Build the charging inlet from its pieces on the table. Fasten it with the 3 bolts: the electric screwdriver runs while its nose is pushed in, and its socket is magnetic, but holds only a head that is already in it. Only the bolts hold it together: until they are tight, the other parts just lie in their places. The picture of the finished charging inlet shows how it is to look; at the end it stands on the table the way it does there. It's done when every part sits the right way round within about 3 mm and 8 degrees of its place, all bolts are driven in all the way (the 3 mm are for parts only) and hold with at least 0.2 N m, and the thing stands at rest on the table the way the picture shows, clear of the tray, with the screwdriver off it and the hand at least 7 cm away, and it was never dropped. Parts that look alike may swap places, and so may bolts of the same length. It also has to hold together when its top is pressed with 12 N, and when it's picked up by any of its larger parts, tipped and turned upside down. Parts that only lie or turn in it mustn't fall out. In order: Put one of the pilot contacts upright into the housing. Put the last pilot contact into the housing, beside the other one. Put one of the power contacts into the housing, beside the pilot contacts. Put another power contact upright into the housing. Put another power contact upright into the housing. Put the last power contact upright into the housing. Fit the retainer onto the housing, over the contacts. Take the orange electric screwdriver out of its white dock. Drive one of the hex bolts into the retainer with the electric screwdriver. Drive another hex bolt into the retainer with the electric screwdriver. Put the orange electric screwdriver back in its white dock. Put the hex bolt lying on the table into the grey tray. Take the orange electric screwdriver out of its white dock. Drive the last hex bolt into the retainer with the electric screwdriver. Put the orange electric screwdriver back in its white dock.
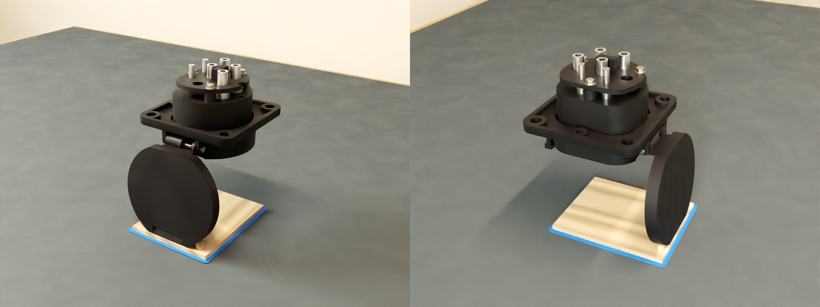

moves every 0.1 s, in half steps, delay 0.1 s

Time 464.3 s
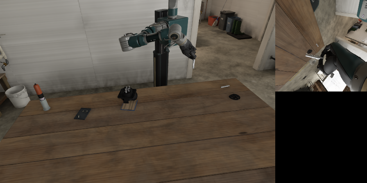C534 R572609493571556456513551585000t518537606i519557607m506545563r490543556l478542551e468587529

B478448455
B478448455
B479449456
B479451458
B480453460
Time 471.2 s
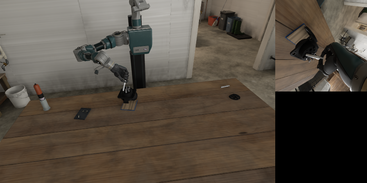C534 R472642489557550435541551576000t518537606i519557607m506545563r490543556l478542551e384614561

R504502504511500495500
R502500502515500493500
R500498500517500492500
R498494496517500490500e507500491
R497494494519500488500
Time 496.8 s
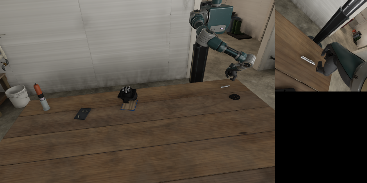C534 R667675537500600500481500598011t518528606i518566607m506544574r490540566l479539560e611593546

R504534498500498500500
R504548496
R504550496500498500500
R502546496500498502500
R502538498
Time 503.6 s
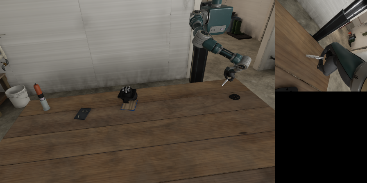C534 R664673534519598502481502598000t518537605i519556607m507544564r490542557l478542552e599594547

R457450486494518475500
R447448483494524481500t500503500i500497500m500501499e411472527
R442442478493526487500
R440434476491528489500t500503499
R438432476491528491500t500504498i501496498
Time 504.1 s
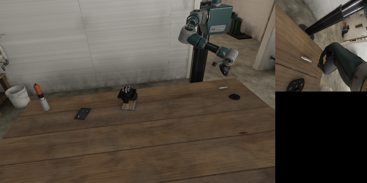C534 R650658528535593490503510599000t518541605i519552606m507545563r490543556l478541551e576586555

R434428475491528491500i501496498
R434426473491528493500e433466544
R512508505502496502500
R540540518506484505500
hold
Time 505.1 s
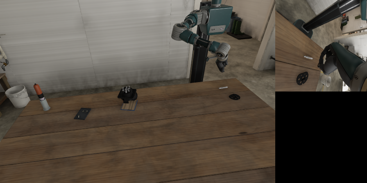C534 R644652525536592484512513598000t518541605i520552606m507545563r490543556l478541551e568584559

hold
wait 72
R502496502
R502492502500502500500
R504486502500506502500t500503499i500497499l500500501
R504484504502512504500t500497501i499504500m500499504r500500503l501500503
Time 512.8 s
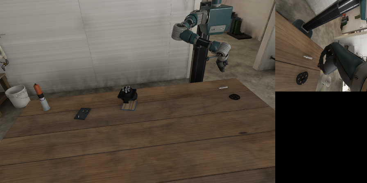C534 R644650525536592483514512598000t518541605i520552606m507545563r490543556l478541551e568583559

R506488505502520504500t499491501i498511501m500499508r500498507l501498507
R506494503504528504500t500489502i498513501m500499510r500498506l501498505
R506500503504534504500t500490502
R506508503504538504500t500495501m500499503r500500502l500500502
R504512502504538504500m499500502r500500502e487498511
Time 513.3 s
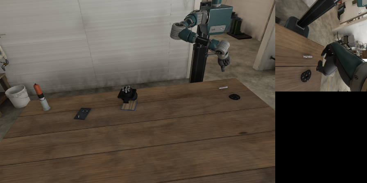C534 R645650525526594478539511592011t518529607i517565608m507544573r490541563l479539557e565583561

R502514500502538504500t500499499r500500502
R504514502502538502500r500500502l500500501
R504516502504538502500
R504514502504538502500r500499501
R504514502504540502500r500499501l501500501
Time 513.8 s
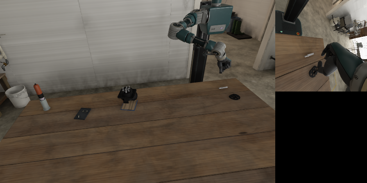C534 R645654525515595474568510573012t518528606i517566608m506544574r490541565l478540559e562583564

R504512504504540500500e487494511
R502512502504538500500
R504512502504538500500
R504512502504538502500
R504510502504538500500
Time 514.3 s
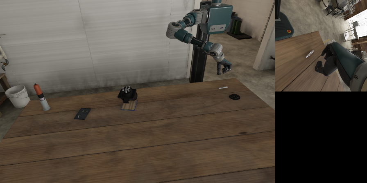C534 R645658525504597475589508545012t518528606i517566608m506544574r490540566l479539560e559582566

R504510502504538500500
R504512504506538501500e496492502
R504512502506538501500
R504510502504540498500
R504508504504540498500
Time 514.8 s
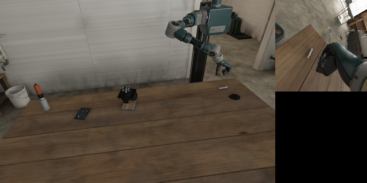C534 R645661525496598479599507511012t518528606i517566608m506544574r490540566l479539560e558580566

R503512506504538498500
R506512505504538498500
R506512503504538498500
R506510503506540497500
R504510502504540496500
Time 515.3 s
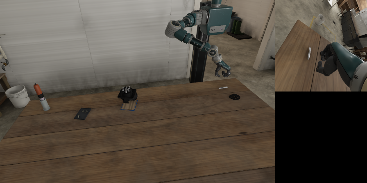C534 R646664526491599487597505476012t518528606i517566608m506544574r490540566l479539560e558581567

R502510504504540496500
R504512504504538496500
R504512502504538496500
R504512502502538496500
R504512502502540496500
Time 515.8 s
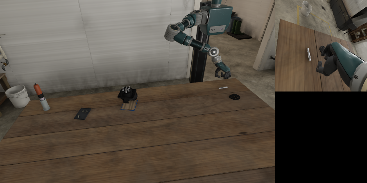C534 R646667526491599494583504444012t518528606i517566608m506544574r490540566l479539560e558588568

R502512504502540496500
R504512504503538494500e506524503
R504512502503538494500
R504512502500540496500
R502514502500540496500
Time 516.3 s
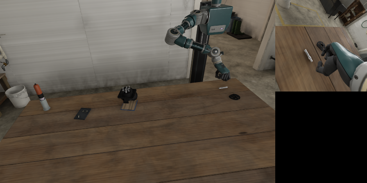C534 R647671527494600499558502418012t518528606i517566608m506544574r490540566l479539560e559596569

R502512504501538494500
R502512504501536494500
R504516504500536496500
R506522505500532496500
R506526505498524498500
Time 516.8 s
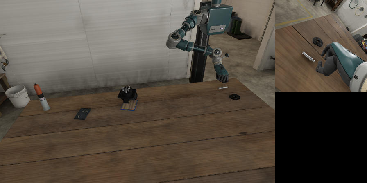C534 R647675527499600501528501404012t518528606i517566608m506544574r490540566l479539560e562604569

R506524505498514498500e512516499
R504520504500508500500
R504514504
hold
hold
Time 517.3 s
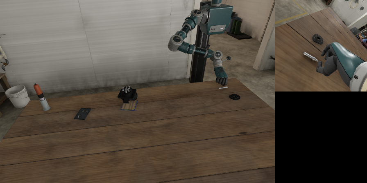C534 R648680528500600501521501402012t518528606i517566608m506544574r490540566l479539560e565607569

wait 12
R500504502
R500512500
R500524500
R500534500
R500538500498500500500
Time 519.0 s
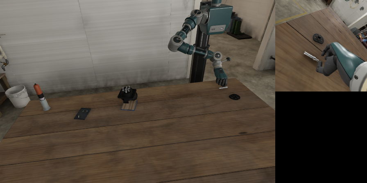C534 R647684528500600501521501402012t518528606i517566608m506544574r490540566l479539560e565609570

R502534500
R502526502
R502516502
R504510502
hold
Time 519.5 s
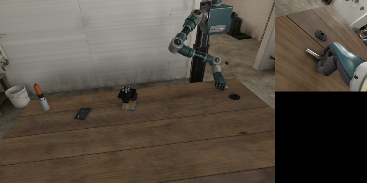C534 R647691527500600500521500402012t518528606i517566608m506544574r490540566l479539560e567613571

hold
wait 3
R500502500
hold
R502502502
R502502504t500501500i500499500
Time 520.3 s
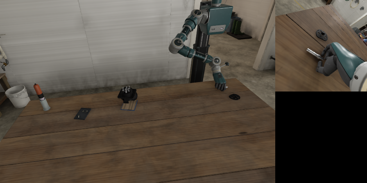C534 R648691527500600500521500402012t518528606i517565607m506544574r490540566l479539560e567613571

Rt500505500i501495500
R502502502
hold
R502504502t500502500
Rt500499500i499500500
Rt500500499i500497499m500500499r500500499l500500499
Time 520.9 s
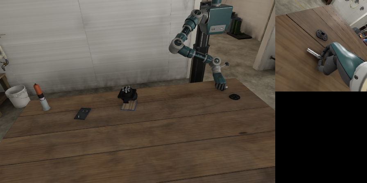C534 R648692527500600500521500402005t518533606i518561607m506544574r490540566l479539560e567613571

Rt501503498i501495498m501500497r500500497l500500497
Rt501504498i501494498
Rt501504499i501495499m500500497r500500497l500500497
R502502504t500503499i500496499m500500497r500500497l500500498
Ri500496500m500500497l501501498
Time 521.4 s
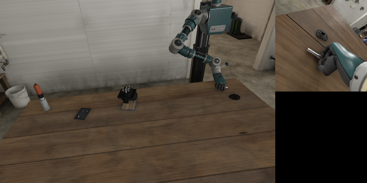C534 R648692527500600500521500402000t518535605i519557606m506544571r490540563l479540556e567613571

R502504504t500504499m500500497r500500497l501501498
Ri501496499m500500497l500501498
Rt500505499i501495499m500500497r500501497l500500498
Rm500500497l500500498
Rm500500497r500501498
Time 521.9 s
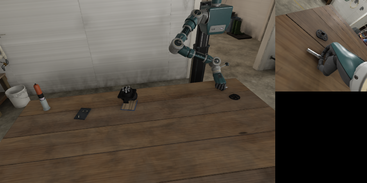C534 R648692527500600499521499402000t518536605i519557606m507544566r490540559l479541553e567613571

Rm500501498l500501499
Rm500501498r499501499l500501499
Rm500501499
Rr500501499
Rr500501499e498614600
R502502504t500504498
